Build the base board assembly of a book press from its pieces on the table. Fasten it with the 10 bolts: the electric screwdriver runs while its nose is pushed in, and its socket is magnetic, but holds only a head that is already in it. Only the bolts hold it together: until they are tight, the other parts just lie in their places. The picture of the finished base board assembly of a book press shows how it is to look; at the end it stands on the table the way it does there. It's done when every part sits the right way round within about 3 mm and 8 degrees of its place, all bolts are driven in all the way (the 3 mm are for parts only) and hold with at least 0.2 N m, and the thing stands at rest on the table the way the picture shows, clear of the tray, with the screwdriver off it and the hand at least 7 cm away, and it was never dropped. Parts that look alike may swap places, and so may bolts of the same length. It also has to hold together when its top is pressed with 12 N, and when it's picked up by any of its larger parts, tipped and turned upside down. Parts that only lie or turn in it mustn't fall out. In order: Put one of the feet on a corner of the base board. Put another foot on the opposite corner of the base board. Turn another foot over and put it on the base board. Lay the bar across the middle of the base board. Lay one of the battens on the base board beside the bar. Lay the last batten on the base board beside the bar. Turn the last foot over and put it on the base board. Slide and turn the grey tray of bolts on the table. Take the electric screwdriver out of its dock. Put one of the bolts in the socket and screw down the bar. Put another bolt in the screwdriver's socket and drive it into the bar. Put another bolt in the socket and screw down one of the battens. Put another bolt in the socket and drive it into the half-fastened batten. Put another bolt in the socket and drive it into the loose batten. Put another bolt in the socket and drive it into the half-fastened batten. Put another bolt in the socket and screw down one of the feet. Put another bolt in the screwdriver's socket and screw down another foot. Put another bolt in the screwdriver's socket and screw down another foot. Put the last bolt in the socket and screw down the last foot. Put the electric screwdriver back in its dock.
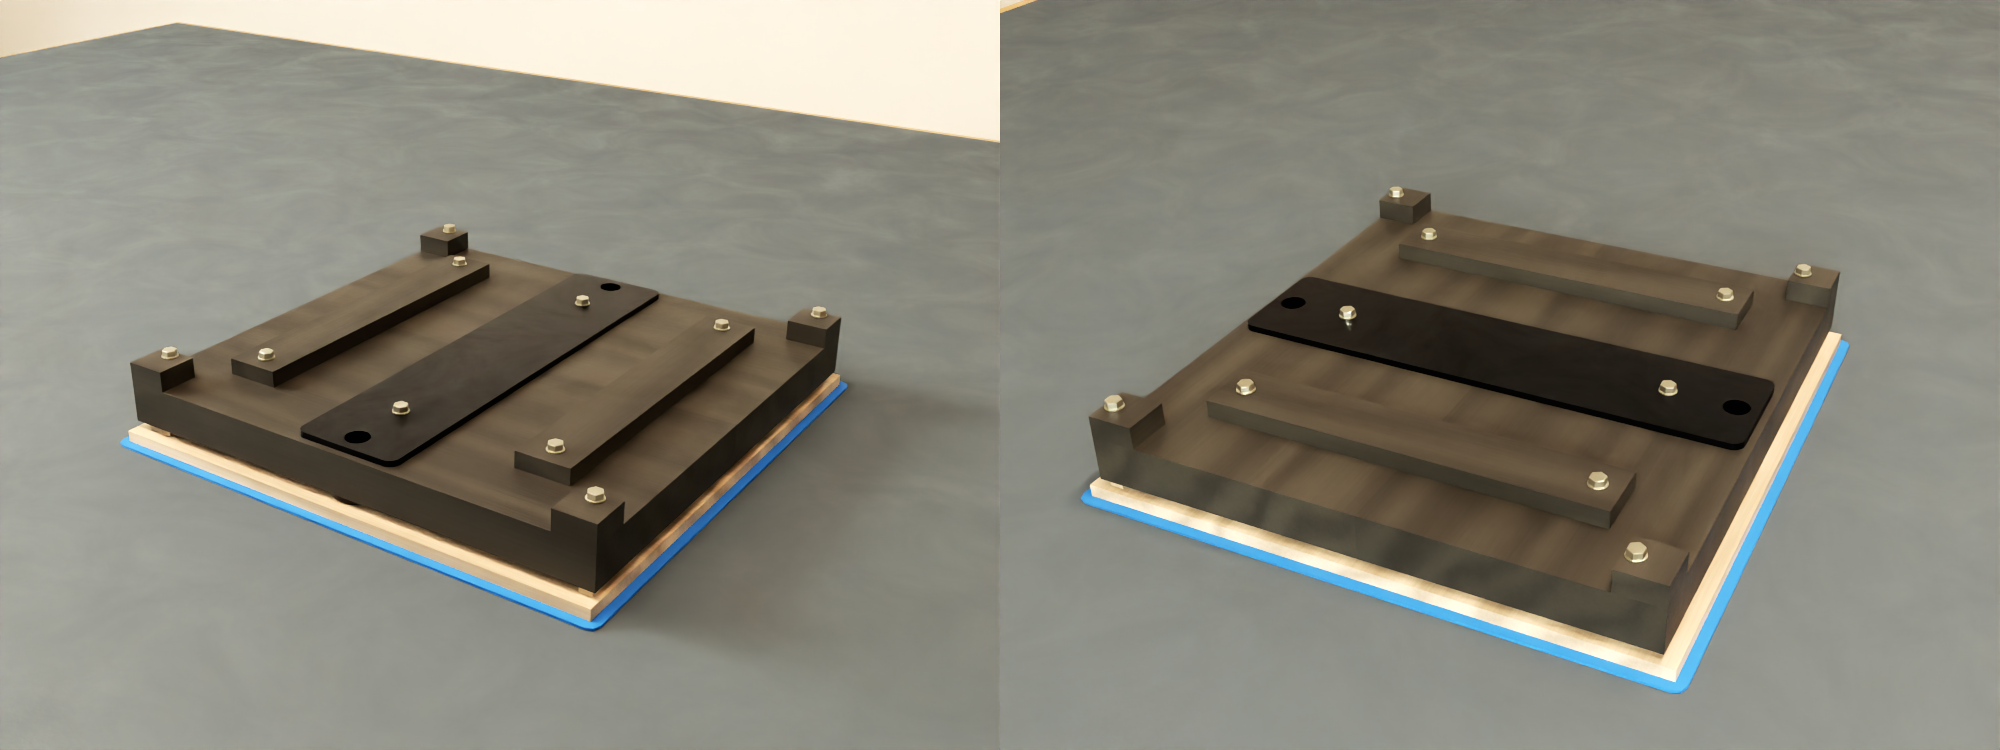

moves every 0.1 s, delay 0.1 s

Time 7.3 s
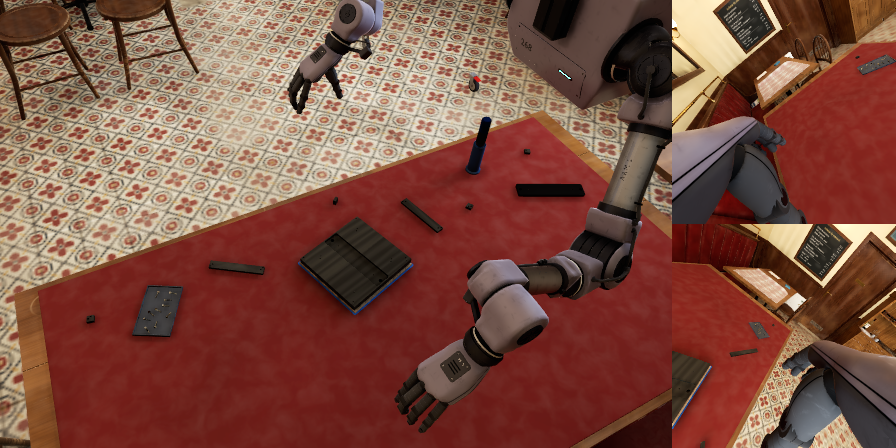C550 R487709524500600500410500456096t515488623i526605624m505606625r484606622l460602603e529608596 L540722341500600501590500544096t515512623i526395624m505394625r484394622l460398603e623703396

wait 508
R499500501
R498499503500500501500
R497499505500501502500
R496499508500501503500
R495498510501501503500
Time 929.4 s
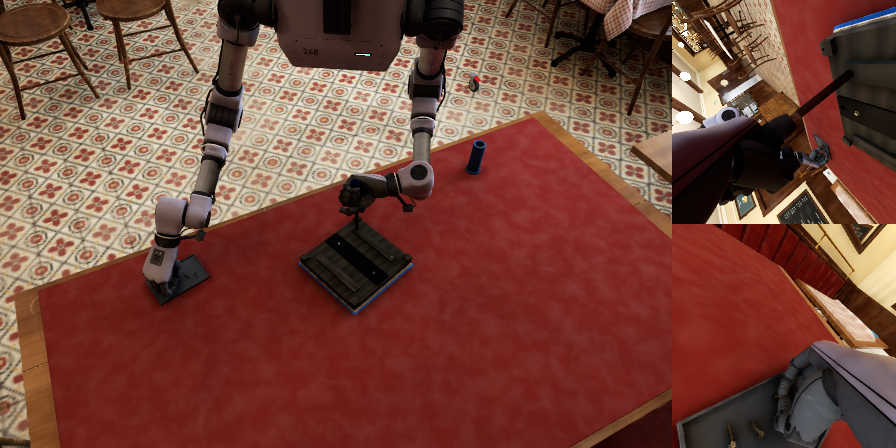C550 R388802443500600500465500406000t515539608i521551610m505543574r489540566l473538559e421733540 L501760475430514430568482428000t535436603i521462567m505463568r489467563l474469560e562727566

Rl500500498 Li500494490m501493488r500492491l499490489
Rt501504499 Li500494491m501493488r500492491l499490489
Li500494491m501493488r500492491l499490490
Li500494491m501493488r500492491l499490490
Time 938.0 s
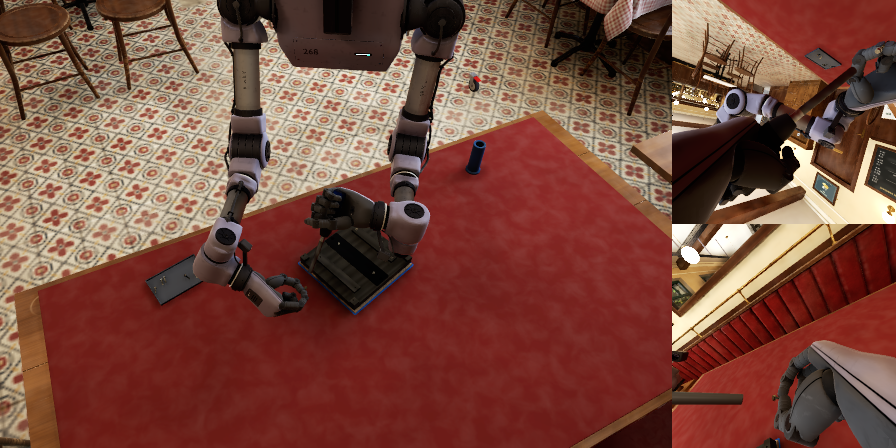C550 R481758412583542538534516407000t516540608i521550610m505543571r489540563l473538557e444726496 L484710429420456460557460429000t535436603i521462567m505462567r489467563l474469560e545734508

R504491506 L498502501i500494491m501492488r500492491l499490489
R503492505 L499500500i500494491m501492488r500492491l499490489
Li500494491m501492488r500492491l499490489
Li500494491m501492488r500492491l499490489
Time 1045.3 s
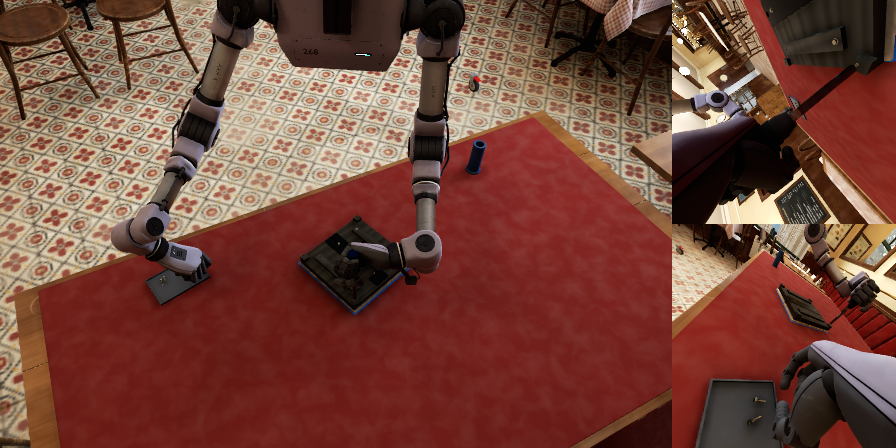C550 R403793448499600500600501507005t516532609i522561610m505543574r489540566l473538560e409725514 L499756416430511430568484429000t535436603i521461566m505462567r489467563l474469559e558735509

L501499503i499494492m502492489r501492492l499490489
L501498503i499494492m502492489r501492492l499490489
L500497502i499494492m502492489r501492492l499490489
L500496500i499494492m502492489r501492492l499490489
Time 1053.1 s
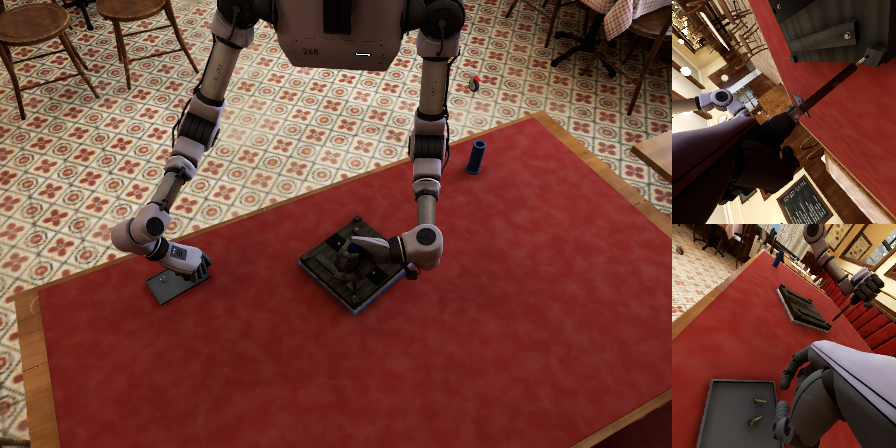C550 R403793448499600501600501507005t516532609i522561610m505543574r489540566l473538560e409725514 L499752417429510430568484429000t535436603i521461566m505462567r489467563l474469559e558735510

Li499494492m502492489r501492492l499490489
Li499494492m502492489r501492492l499490489
Li499494492m502492489r501492492l499490489
Li499494492m502492489r501492493l499490489
Li499494492m502492489r501492493l499490488
Li499494492m502492489r501492493l499490488
Li499494492m502492489r501492492l499490489
Li499494492m502492489r501492492l499490489
Li499494492m502492489r501492492l499490489
Li499494492m502492489r501492492l499490489
Li499494492m502492489r501492492l499490489
Li499494492m502492489r501492492l499490489
Li499494492m502492489r501492493l499490489
Li499494492m502492489r501491493l499490489
Li499494492m502492489r501491493l499490489
Li499494492m502492489r501492492l499490489
Li499494492m502492489r501492492l499490488
Li499494492m502492489r501492492l499490488
Li499494492m502492489r501492492l499490489
Li499494492m502492489r501492492l499490489
Li499494492m502492489r501492492l499490489
Li499494492m502492489r501492492l499490489
Li499494492m502492489r501492492l499490489
Li499494492m502492489r501492492l499490489
Li499494492m502492489r501492492l499490489
Li499494492m502492489r501492493l499490489
Li499494492m502492489r501492493l499490489
Li499494492m502492489r501492493l499490489
Li499494492m502492489r501492492l499490489
Li499494492m502492489r501492492l499490489
Li499494492m502492489r501492492l499490489
Li499494493m502492489r501492492l499490489
Li499494493m502492489r501492492l499490489
Li499494492m502492489r501492492l499490489
Li499494492m502492489r501492492l499490489
Li499494492m502492489r501492492l499490489
Li499494492m502492489r501492493l499490489
Li499494492m502492489r501491493l499490489
Li499494492m502492489r501492493l499490489
Li499494492m502492489r501492492l499490488
Li499494492m502492489r501492492l499490488
Li499494492m502492489r501492492l499490488
Li499494492m502492489r501492492l499490489
Li499494492m502492489r501492492l499490489
Li499494492m502492489r501492492l499490489
Li499494492m502492489r501492492l499490489
Li499494492m502492489r501492492l499490489
Li499494492m502492489r501491493l499490489
Li499494492m502492489r501491493l499490489
Li499494492m502492489r501492492l499490489
Li499494492m502492489r501492492l499490489
Li499494492m502492489r501492492l499490489
Li499494492m502492489r501492492l499490489
Li499494492m502492489r501492492l499490489
Li499494492m502492489r501492492l499490489
Li499494493m502492489r501492492l499490489
Li499494493m502492489r501492492l499490489
Li499494492m502492489r501492492l499490489
Li499494492m502492489r501492492l499490489
Li499494492m502492489r501492493l499490489
Li499494492m502492489r501491493l499490488
Li499494492m502492489r501492493l499490488
Li499494492m502492489r501492492l499490489
Li499494492m502492489r501492492l499490489
Li499494492m502492489r501492492l499490489
Li499494492m502492489r501492492l499490489
Li499494492m502492489r501492492l499490489
Li499494492m502492489r501492492l499490489
Li499494492m502492489r501492492l499490489
Li499494492m502492489r501492492l499490489
Li499494492m502492489r501492493l499490489
Li499494492m502492489r501491493l499490489
Li499494492m502492489r501492493l499490489
Li499494492m502492489r501492492l499490489
Li499494492m502492489r501492492l499490488
Li499494492m502492489r501492492l499490488
Li499494492m502492489r501492492l499490489
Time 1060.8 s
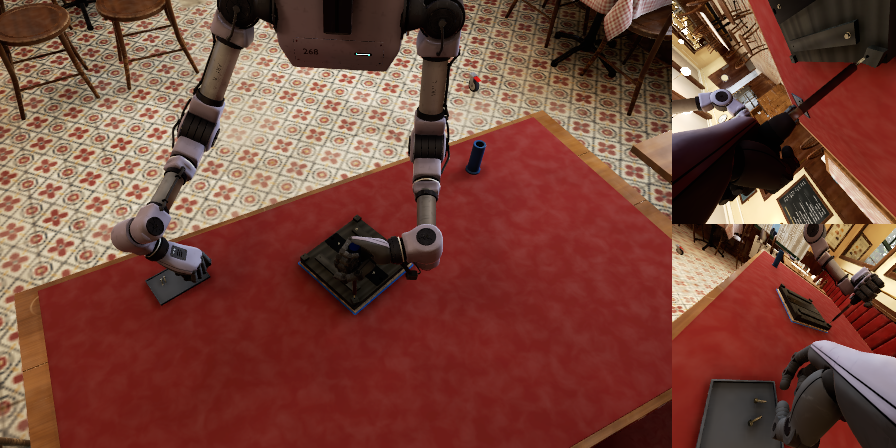C550 R403793448499600501600501507005t516532609i522561610m505543574r489540566l473538560e409725514 L499752417429510430568484429000t535436603i521461566m505462567r489467563l474469559e558735510

Li499494493m502492489r501492492l499490489
Li499494493m502492489r501492492l499490489
Li499494492m502492489r501492492l499490489
Li499494492m502492489r501492492l499490489
Li499494492m502492489r501492492l499490489
Li499494492m502492489r501491493l499490489
Li499494492m502492489r501491493l499490489
Li499494492m502492489r501492492l499490489
Li499494492m502492489r501492492l499490489
Li499494492m502492489r501492492l499490489
Li499494492m502492489r501492492l499490489
Li499494492m502492489r501492492l499490489
Li499494492m502492489r501492492l499490489
Li499494492m502492489r501492492l499490489
Li499494492m502492489r501492492l499490488
Li499494492m502492489r501492492l499490488
Li499494492m502492489r501491493l499490489
Li499494493m502492489r501491493l499490489
Li499494493m502492489r501492493l499490489
Li499494492m502492489r501492492l499490489
Li499494492m502492489r501492492l499490489
Li499494492m502492489r501492492l499490489
Li499494492m502492489r501492492l499490489
Li499494492m502492489r501492492l499490489
Li499494492m502492489r501492492l499490489
Li499494492m502492489r501492492l499490489
L500499500i499494492m502492489r501492492l499490489
R500495500e500495500 L500495500i499494492m502492489r501492492l499490489e500495500
R500488500e500487500 L500487500i499494492m502492489r501492492l499490489e500487500
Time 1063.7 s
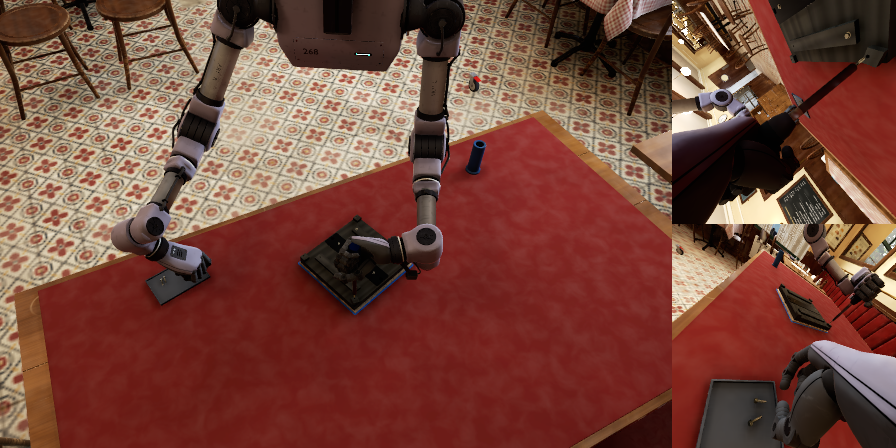C550 R403793448499600501600501507005t516532609i522561610m505543574r489540566l473538560e409725514 L499752417429510430568484429000t535436603i521461566m505462567r489467562l474469559e558735510

R500481500e500480500 L500480499i499494492m502492489r501492492l499490489e500480499
R500479499e500478499 L500479499i499494492m502492489r501491493l499490489e500478499
R500482500e500481499 L500482500i499494492m502492489r501491493l499490489e500481500
R500488500 L500488500i499494492m502492489r501492492l499490489
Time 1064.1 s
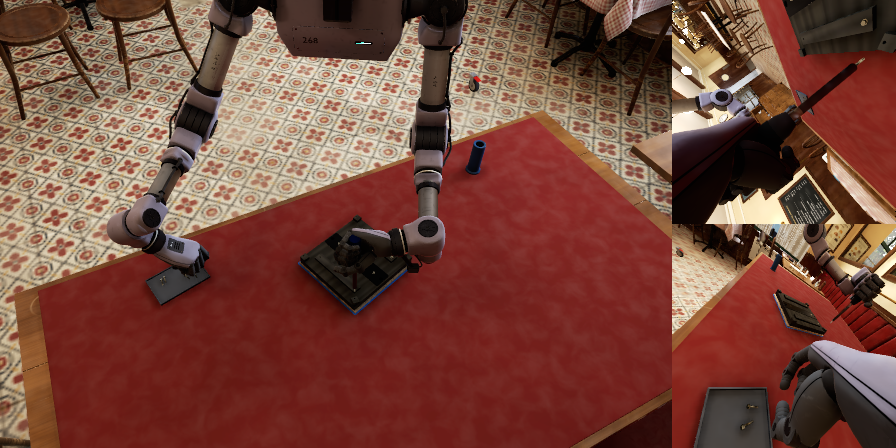C550 R403784448499600500600501507005t516532609i522561610m505543574r489540566l473538560e409718514 L499744417429510430568484429000t535436603i521461566m505462567r489467563l474469559e558728510

Li499494492m502492489r501492492l499490488
Li499494492m502492489r501492492l499490488
Li499494493m502492489r501492492l499490489
Li499494493m502492489r501492492l499490489
Li499494492m502492489r501492492l499490489
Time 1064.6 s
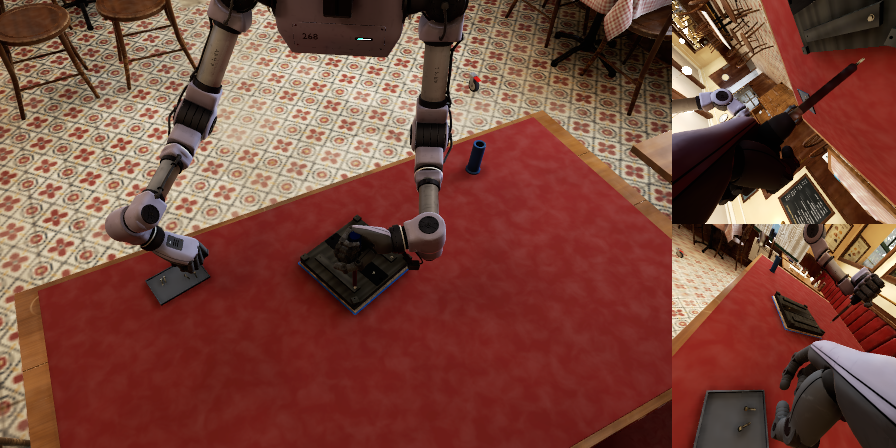C550 R403782448499600501600501507005t516532609i522561610m505543574r489540566l473538560e409715514 L499742417429510430568484429000t535436603i521461566m505462567r489467563l474469559e558725510

Li499494492m502492489r501492492l499490489
Li499494492m502492489r501492492l499490489
Li499494492m502492489r501491493l499490489
Li499494492m502492489r501491493l499490489
Li499494492m502492489r501492492l499490489
Li499494492m502492489r501492492l499490489
R500500500500501500500t500498500i500503500 L501499500i499494492m502492489r501492492l499490489
R499500500500505500500t500494500i501506500 L502499500i499494492m502492489r501492492l499490489
R499500500500510500500t500491500i501508500 L504499501i499494492m502492489r501492492l499490489
R498500501500516500500 L506498501i499494492m502492489r501492492l499490489
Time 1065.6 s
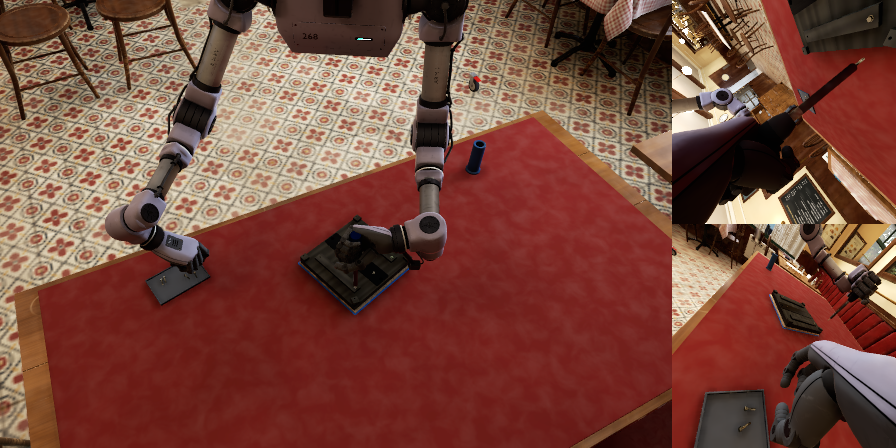C550 R403782448499600501600501502011t515528609i523565609m505543574r489540566l473538560e408715515 L499742417429510430568484429000t535436603i521461566m505462567r489467562l474469559e559725510

R497500501500521500500 L508497501500499500500i499494492m502492489r501492492l499490489
R496500501500525500500t500499500 L510496501i499494493m502492489r501492492l499490488
R496500501499526500500 L511496501501499500500i499494493m502492489r501492493l499490488
R497500501499527500500 L513496500501498500500i499494492m502492489r501491493l499490489
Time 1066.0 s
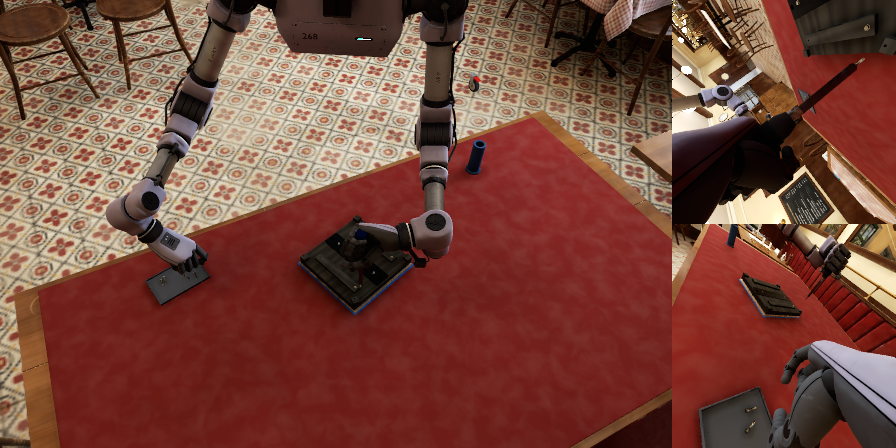C550 R402782449499600501597501474018t515523609i523569610m505543574r489540566l473538560e405716524 L502741418430510429569484429000t535436603i521461566m505462567r489467562l474469559e561725511

R497499501499526500500 L515495500i499494492m502492489r501491493l499490489
R497499501499527500500 L516494501500499500500i499494492m502492489r501492492l499490489
R497500501500527500500 L518495501500498500500i499494492m502492489r501492492l499490489
R497501502500527499500 L518495502i499494492m502492489r501492492l499490489
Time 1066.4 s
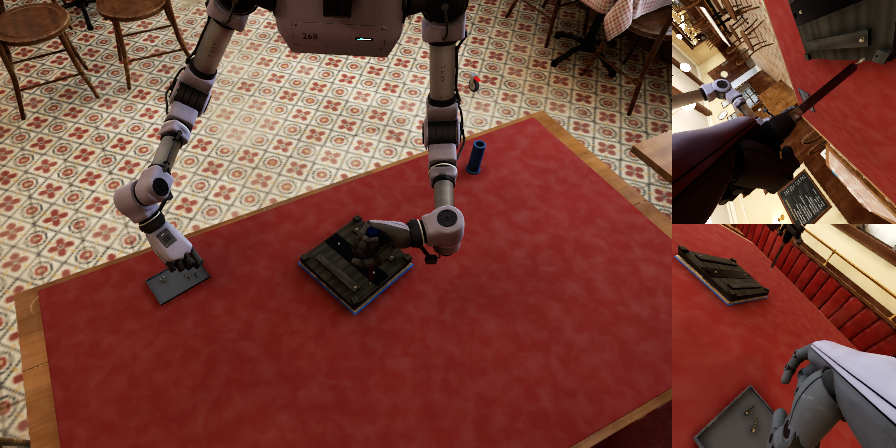C550 R400782449500600501575501434018t515523609i523569610m505543574r489540566l473538560e402715536 L510738418432510428571485431000t535436603i521461566m505462567r489467563l474469559e567725512

R497500501499526500500 L518494502500498500500i499494492m502492489r501492492l499490489
R497500501499527501500 L519494501i499494492m502492489r501492492l499490489
R498500501500527500500 L519494501500498500500i499494492m502492489r501492492l499490489
R498500501500527500500 L519494502i499494493m502492489r501492492l499490489
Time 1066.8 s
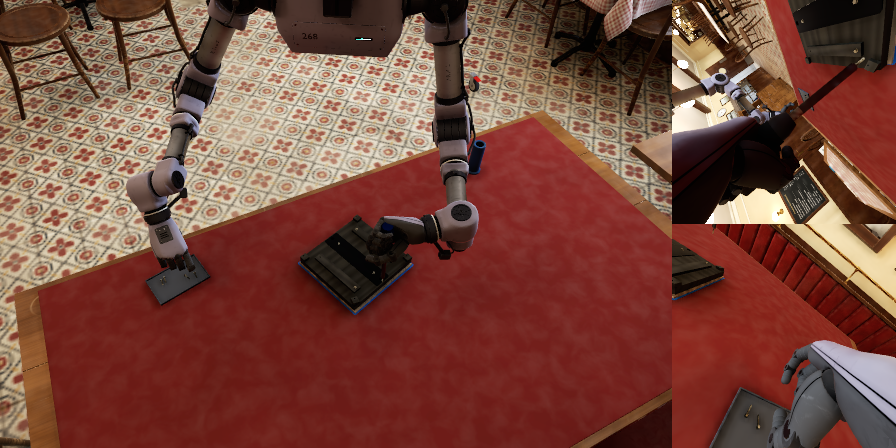C550 R399782449500600501548500412018t515523609i523569610m505543574r489540566l473538560e404716546 L517736419433509426572485433000t535436603i521461566m505462567r489467562l474469559e573724514

R497500501500526501500 L518494502500498500500i499494493m502492489r501492492l499490489
R497500501500527501500 L519493501500498500500i499494492m502492489r501492492l499490489
R497501501499527501500 L519494501500498500500i499494492m502492489r501491493l499490489
R497501501500527501500 L519495501500498500500i499494492m502492489r501491493l499490489
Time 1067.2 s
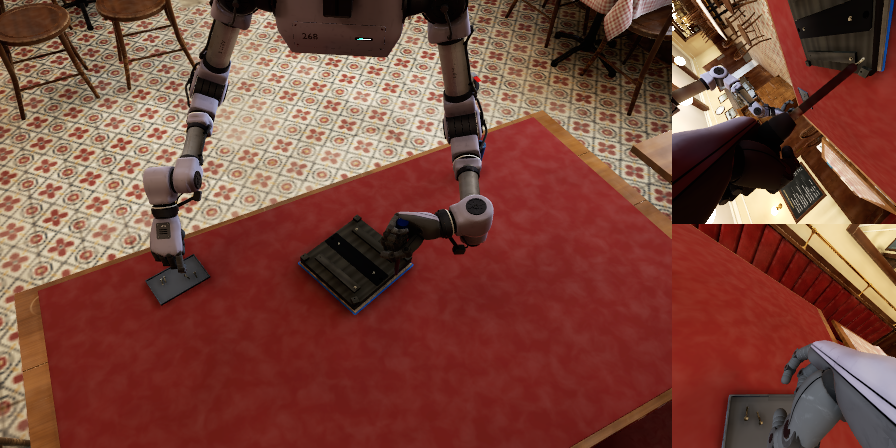C550 R398782450501600500505500400018t515523609i523569610m505543574r489540566l473538560e411718551 L526733419435509424574485435000t535436603i521461566m505462567r489467562l474469559e581723517

R497501501500527501500 L519494502i499494492m502492489r501492492l499490489
R497501500500528501500 L519493501500498500500i499494492m502492489r501492492l499490489
R497501501500528500500 L519494501i499494492m502492489r501492492l499490489
R497500501501527500500 L519495501501498500500i499494493m502492489r501492492l499490489
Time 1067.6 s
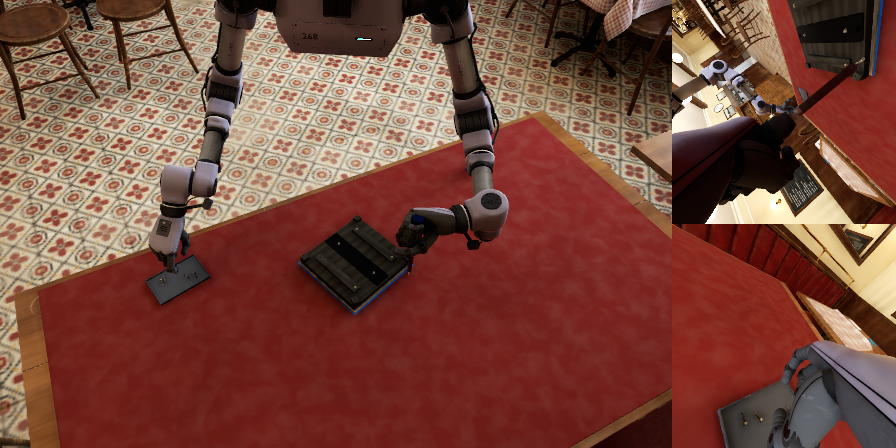C550 R396782450501600499464499407018t515523609i523569610m505543574r489540566l473538560e421722552 L535731420437509423576485437000t535436603i521461566m505462567r489467562l474469559e588720519

R497500501501526501500 L518494501i499494493m502492489r501492492l499490489
R497501501501527501500 L518494501500498500500i499494492m502492489r501492492l499490489
R497501501501528501500 L519494501500498500500i499494492m502492489r501492492l499490489
R497500501501527501500 L518495502500498500500i499494492m502492489r501492493l499490489
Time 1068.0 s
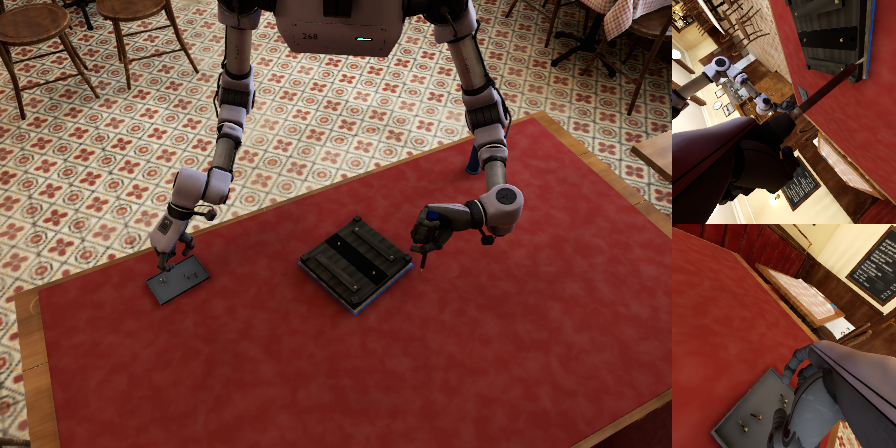C550 R395782451501600499431500428018t515523609i523569610m505543574r489540566l473538560e429725549 L543729421439509421578485439000t535436603i521461566m505462567r489467562l474469559e595717520

R497500500501527501500 L517495501i499494492m502492489r501491493l499490489
R497501501501527500500 L515495501500498500500i499494493m502492489r501491493l499490489
R497500500501527500500 L513495501i499494493m502492489r501492492l499490488
R497500501501527501500 L512496502i499494492m502492489r501492492l499490488
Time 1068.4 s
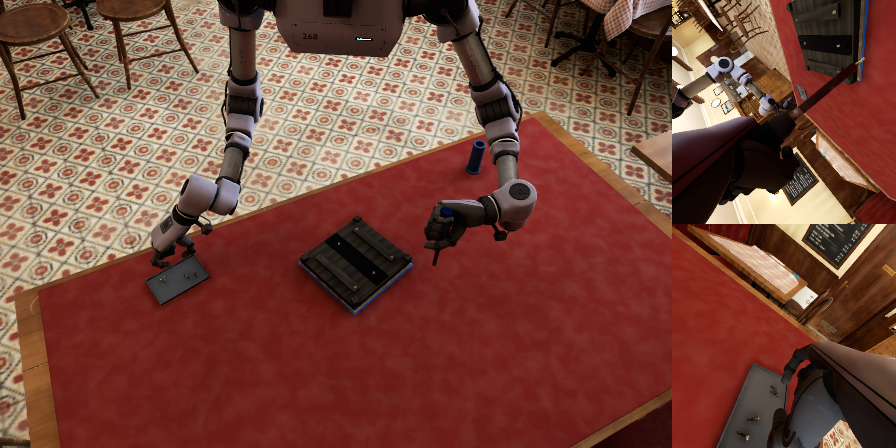C550 R394782451501600498410500456018t515523609i523569610m505543574r489540566l473538560e435726542 L549727421441508420579485440000t535436603i521461566m505462567r489467563l474469559e602714522

R497500500501526501500 L510496500501499500500i499494492m502492489r501492492l499490489
R497500501501524500500 L508497500i499494492m502492489r501492492l499490489
R497500500501520500500 L506498500500499500500i499494492m502492489r501492492l499490489
R498500500501515500500 L505499501i499494492m502492489r501492492l499490489
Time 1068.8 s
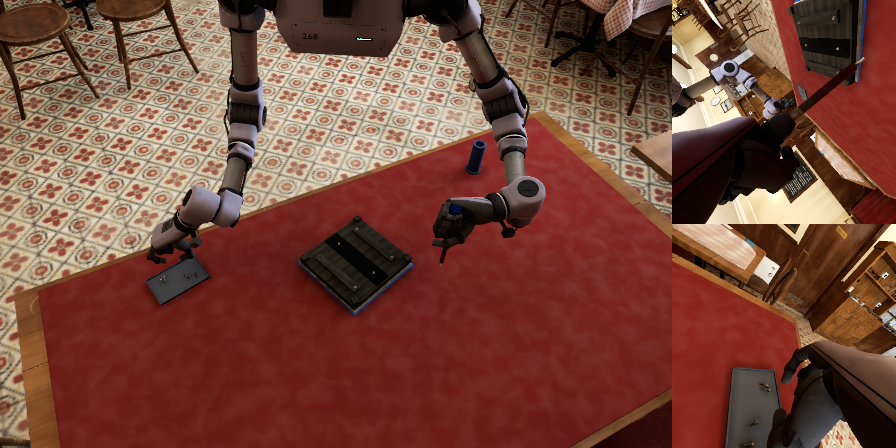C550 R392782451500600498400500498018t515523609i523569610m505543574r489540566l473538560e438726533 L554725421442509419580486441000t535436603i521461566m505462567r489467562l474469559e605711523

R499500500500509500500 L503499500i499494493m502492489r501492492l499490489
R500500501500504500500 L501499500i499494493m502492489r501492493l499490489
Li499494492m502492489r501491493l499490489
Li499494492m502492489r501491493l499490489
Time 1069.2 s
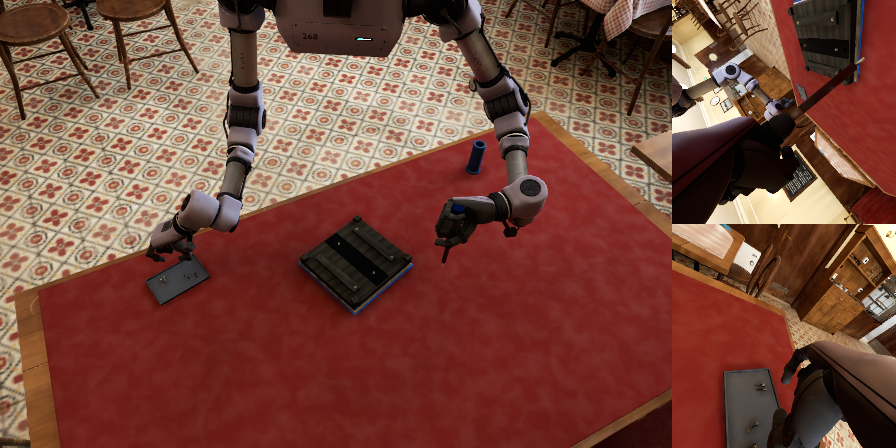C550 R392782452500600498400500510018t515523609i523569610m505543574r489540566l473538560e438726529 L555725422442508419580486442000t535436603i521461566m505462567r489467563l474469559e607711524

R500500499 Li499494492m502492489r501492492l499490489
Li499494492m502492489r501492492l499490489
Li499494492m502492489r501492492l499490489 B500501501
Li499494493m502492489r501492492l499490489 B499509504
Li499494493m502492489r501492492l499490489 B497523510
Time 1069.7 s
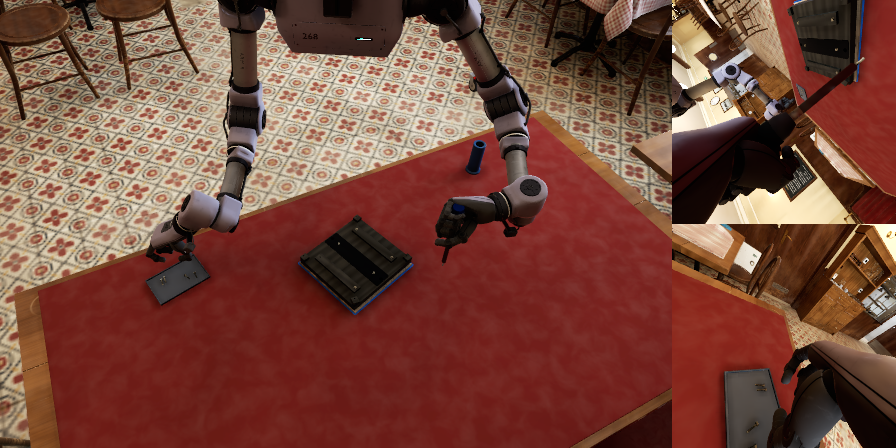C550 R392782451500600499400500509018t515523609i523569610m505543574r489540566l473538560e439726528 L556725422443508418580486442000t535436603i521461566m505462567r489467562l474469559e607711524

Li499494492m502492489r501492492l499490489 B495537517
Li499494492m502492489r501492492l499490489 B494549522
Li499494492m502492489r501492492l499490489 B493556525
Li499494492m502492489r501492492l499490489 B492558526
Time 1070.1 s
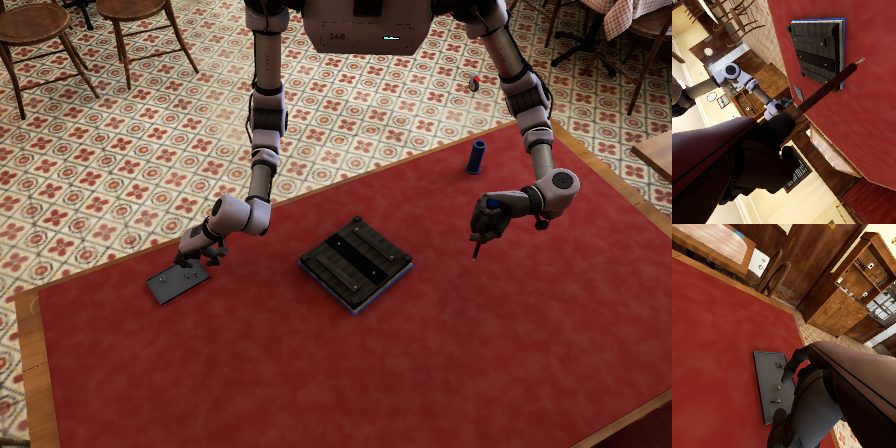C550 R415782446500600499400500504018t515523609i523570610m505543574r489540566l473538560e454726526 L580725426447508415583486447000t535436603i521461566m505462567r489467562l474469559e622711529

Li499494493m502492489r501491493l499490489 B492555525
Li499494493m502492489r501491493l499490489 B493549523
Li499494492m502492489r501492493l499490489 B495537517
L497500499i499494492m502492489r501492492l499490489 B497523511
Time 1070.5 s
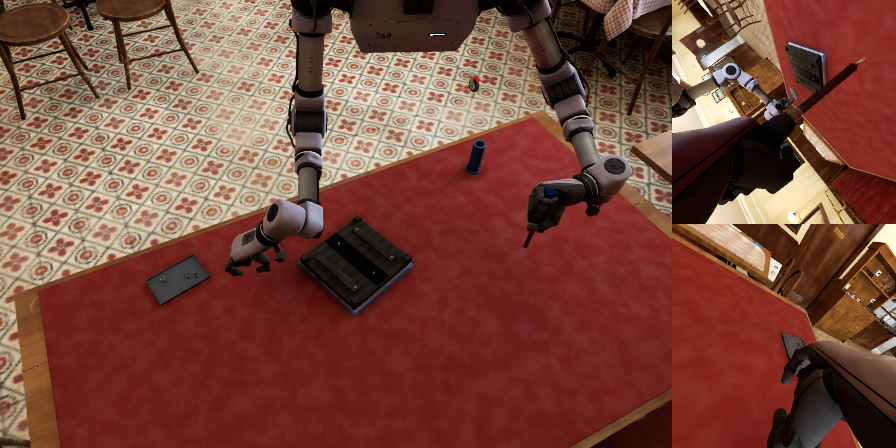C550 R446782442501600499400500496018t515523609i523570610m505543574r489540566l473538560e479726524 L612725433453508412587485453000t535436603i521461566m505462567r489467563l474469559e647711540

Li499494492m502492489r501492492l499490489 B499510505
Li499494492m502492489r501492492l499490489 B501509505
Li499494493m502492489r501492492l499490489 B501521510
Li499494493m502492489r501492492l499490489 B501537517
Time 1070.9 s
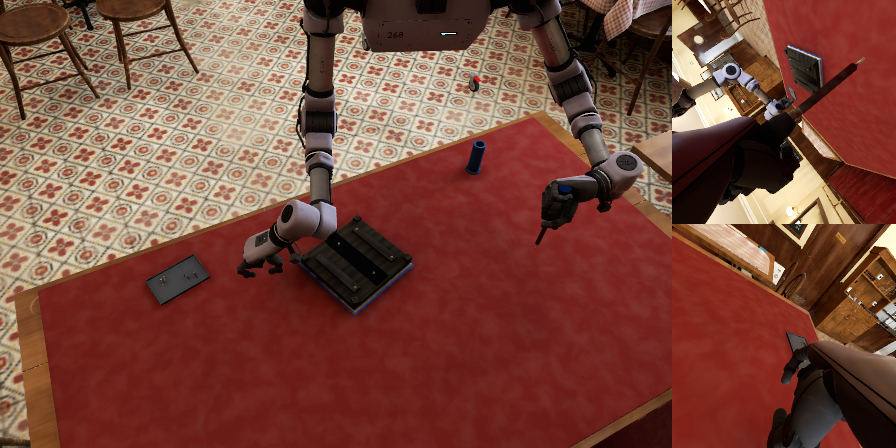C550 R452781440500600499400500494018t515523609i523570610m505543574r489540566l473538560e487726523 L619725435455508411588486455000t535436603i521461566m505462567r489467562l474469559e654711543

Li499494492m502492489r501492492l499490489 B500549522
Li499494492m502492489r501492492l499490489 B500557525
Li499494492m502492489r501492492l499490489 B501559526
Li499494492m502492489r501492493l499490489 B501556525
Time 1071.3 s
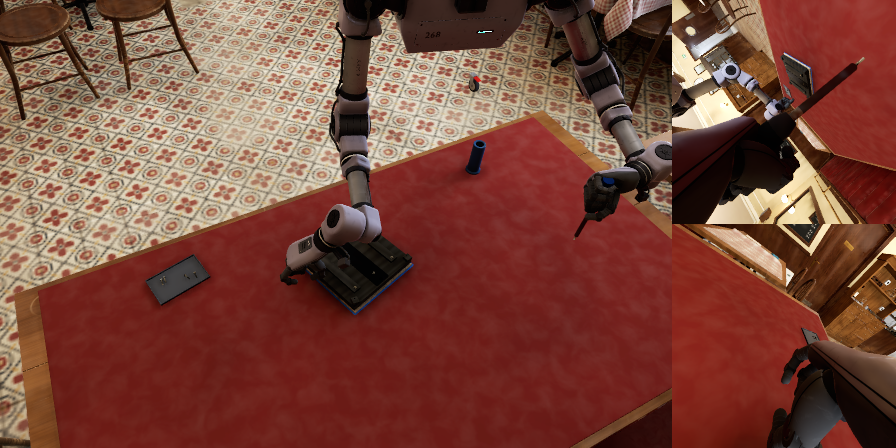C550 R483782435501600499401500487018t515523609i523570610m505543574r489540566l473538560e508726521 L649725441462508408591485461000t535436603i521461566m505462567r489467562l474469559e674711551

Li499494493m502492489r501491493l499490489 B500549522
Li499494493m502492489r501491493l499490489 B500538518
Li499494492m502492489r501492492l499490489 B500524511
Li499494492m502492489r501492492l499490489
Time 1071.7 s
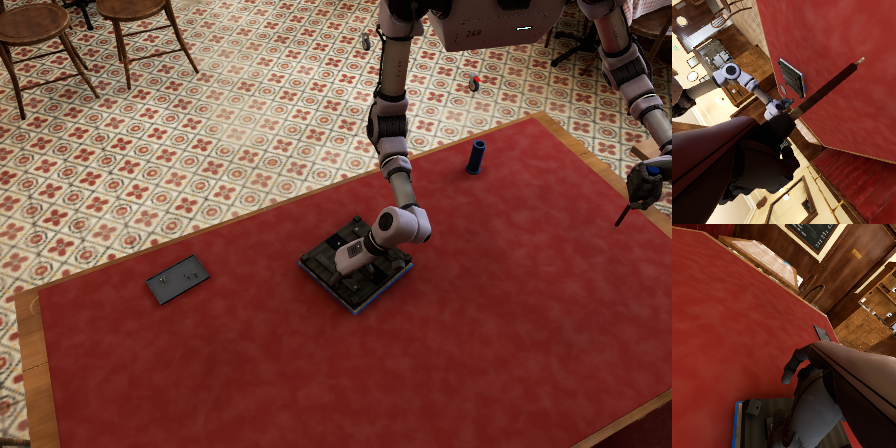C550 R510782433501600499402500481018t515523609i523570610m505543574r489540566l473538560e532726519 L676725449467508406593485466000t535436603i521461566m505462567r489467563l474469559e695711561

Li499494492m502492489r501492492l499490489
Li499494493m502492489r501492492l499490489
Li499494493m502492489r501492492l499490489
Li499494492m502492489r501492492l499490489
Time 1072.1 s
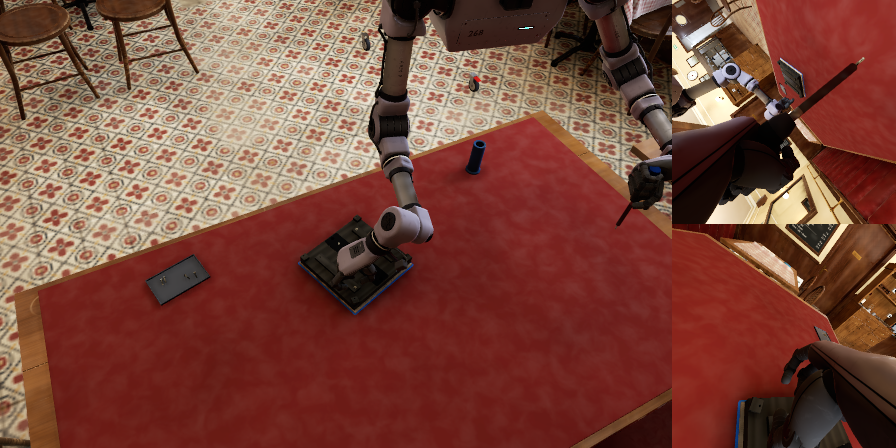C550 R510782432500600499402500481018t515523609i523570610m505543574r489540566l473538560e534726520 L675725449467508406593486467000t535436603i521461566m505462567r489467562l474469559e696711562

Li499494492m502492489r501492492l499490489
Li499494492m502492489r501492492l499490489
Li499494493m502492489r501492493l499490489
Li499494493m502492489r501491493l499490489
